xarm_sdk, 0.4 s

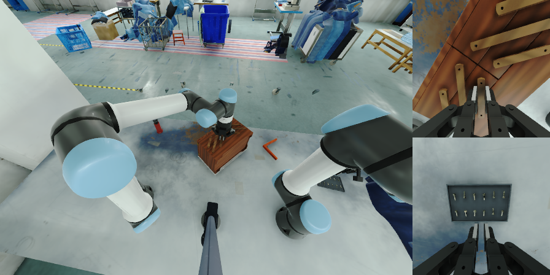R 349 -705 91, 1 1 -100, 11 99 1, 9. L 407 -10 223, 0 0 -100, -9 -100 0, 11. Camera -87 11 856, 60 9 -80, 15 -99 0
right.set_servo_cartesian([348.5, -705.3, 90.7, 179.6, 0.3, 173.8])
right.set_gripper_position(88)
left.set_servo_cartesian([407.0, -10.0, 223.0, 179.7, 0.1, -5.2])
left.set_gripper_position(112)

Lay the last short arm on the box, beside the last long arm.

right.set_servo_cartesian([348.6, -705.2, 90.8, 179.6, 0.3, 173.8])
right.set_gripper_position(94)
left.set_servo_cartesian([407.0, -10.2, 221.0, 180.2, 0.2, -5.2])
left.set_gripper_position(261)
